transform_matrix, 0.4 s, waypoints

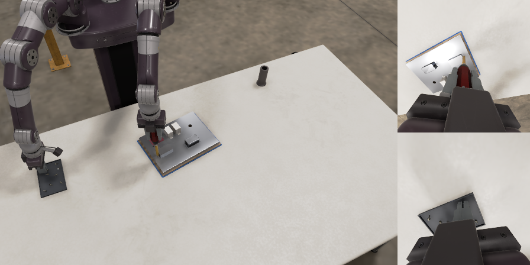R 403 -482 16, -3 -9 -100, -97 26 0, 2. L 531 -50 157, 0 2 -100, -46 -89 -1, 30. Base. Camera 1300 -242 1193, -55 27 -79, 42 91 2
right matrix: -0.261 -0.965 -0.025 0.403 -0.961 0.262 -0.086 -0.482 0.089 0.002 -0.996 0.016; gripper: 0.002
left matrix: 0.890 -0.457 0.000 0.531 -0.457 -0.889 0.016 -0.050 -0.007 -0.014 -1.000 0.157; gripper: 0.030
base: 0.000 0.000 0.000

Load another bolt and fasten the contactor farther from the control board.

right matrix: -0.259 -0.965 -0.025 0.403 -0.961 0.260 -0.088 -0.482 0.092 0.002 -0.996 0.015; gripper: 0.000
left matrix: 0.890 -0.457 -0.010 0.532 -0.457 -0.890 0.016 -0.051 -0.017 -0.010 -1.000 0.156; gripper: 0.000
